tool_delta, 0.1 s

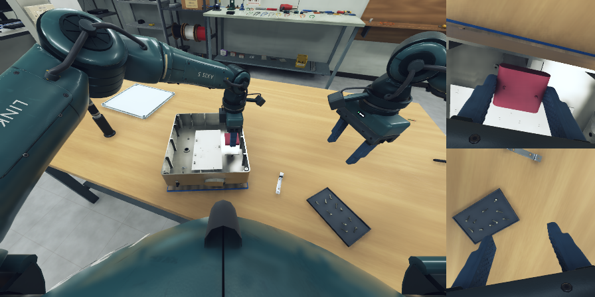R 300 300 271, 0 100 0, -17 0 98, 64. L 32 401 416, 0 100 -1, 4 -1 -100, 57. Base. Head 0 48. Camera 497, 0 74 67, 100 0 0

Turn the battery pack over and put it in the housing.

R500500500 L499501527501500500489 B500500500
